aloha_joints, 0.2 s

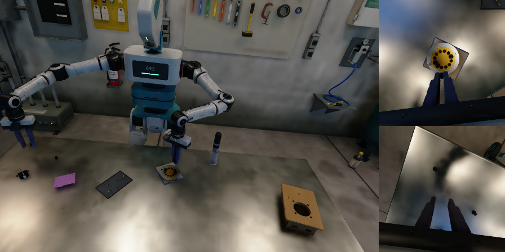R joints 70 63 -75 54 85 -83 -27, 492 -573 75, 0 1 -100, -30 95 1, 34. L joints 71 41 -78 94 76 -90 27, 487 206 81, 0 0 -100, -41 -91 0, 10. Torso joints 358. Base. Camera 1305 263 855, -83 -1 -56, -7 99 9
[1.239, 0.714, -1.366, 1.635, 1.325, -1.566, 0.476, 0.08, 1.230, 1.093, -1.311, 0.946, 1.480, -1.447, -0.466, 0.27, 0.358, 0.000, 0.000, 0.000]

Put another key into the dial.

[1.235, 0.676, -1.411, 1.606, 1.309, -1.514, 0.443, 0.00, 1.202, 1.069, -1.313, 0.870, 1.477, -1.405, -0.614, 0.27, 0.357, 0.000, 0.000, 0.000]
